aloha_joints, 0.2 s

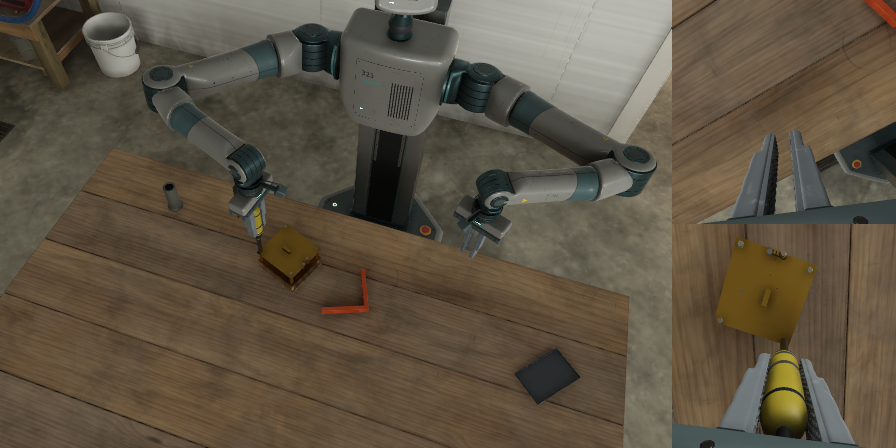R joints 95 46 -92 113 -86 91 -12, 555 -226 208, 0 0 -100, 98 -18 0, 31. L joints 99 67 -92 131 96 -92 -137, 445 331 218, 0 0 -100, -36 -93 0, 14. Torso joints 676. Base. Camera 1308 218 1468, -54 -16 -82, -32 95 2
[1.728, 1.162, -1.611, 2.287, 1.684, -1.605, -2.388, 0.11, 1.665, 0.801, -1.597, 1.972, -1.499, 1.580, -0.217, 0.24, 0.676, 0.000, 0.000, 0.000]

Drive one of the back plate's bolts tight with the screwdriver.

[1.729, 1.160, -1.611, 2.286, 1.685, -1.606, -2.388, 0.11, 1.657, 0.799, -1.604, 1.968, -1.506, 1.578, -0.219, 0.00, 0.676, 0.000, 0.000, 0.000]
